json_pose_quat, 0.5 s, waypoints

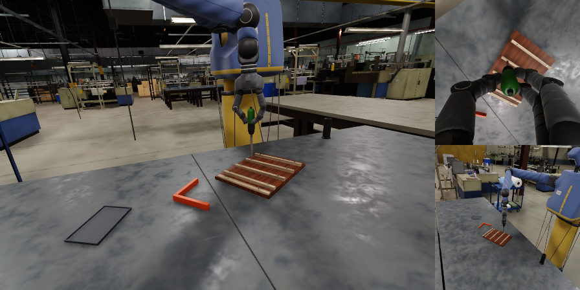R 659 -321 204, 0 3 -100, 50 86 3, 16, tips 0 -20 176, 15 21 178, -15 15 177. Base. Camera 1408 -691 374, -91 27 -31, 30 95 -6
{"arm": {"position": [0.659, -0.321, 0.204], "rotation": [0.005, -0.260, -0.966, -0.015], "gripper": 0.016, "thumb": [0.000, -0.020, 0.176], "index": [0.015, 0.021, 0.178], "middle": [-0.015, 0.015, 0.177]}, "base": [0.000, 0.000, 0.000]}

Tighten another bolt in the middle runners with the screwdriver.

{"arm": {"position": [0.725, -0.279, 0.224], "rotation": [0.006, -0.259, -0.966, -0.015], "gripper": 0.001, "thumb": [0.000, 0.003, 0.165], "index": [0.015, -0.003, 0.168], "middle": [-0.015, -0.002, 0.170]}, "base": [0.000, 0.001, 0.000]}
